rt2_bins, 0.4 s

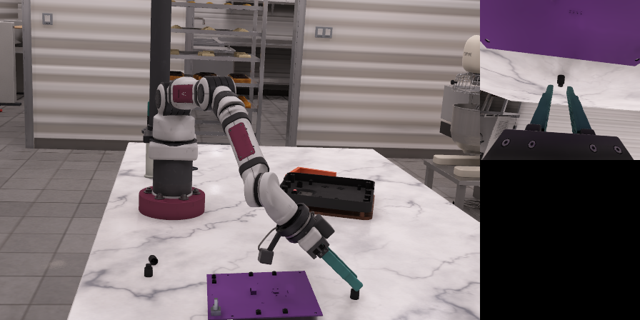R 331 -520 38, 73 0 -69, 0 100 0, 27. Camera -8 -1574 498, 11 97 -22, 99 -10 5

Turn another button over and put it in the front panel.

0 128 128 121 129 129 128 168
